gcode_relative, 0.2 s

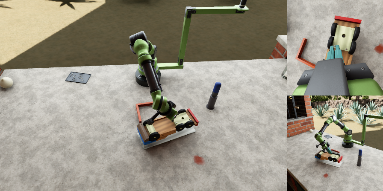R 426 79 880, -35 38 -85, 77 64 -3, 6. Camera 1060 -115 1685, -70 6 -71, 7 100 1

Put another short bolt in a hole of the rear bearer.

G91 G1 X0.6 Y-0.1 Z-0.5 A0.0 B-0.1 C0.3 S0.2
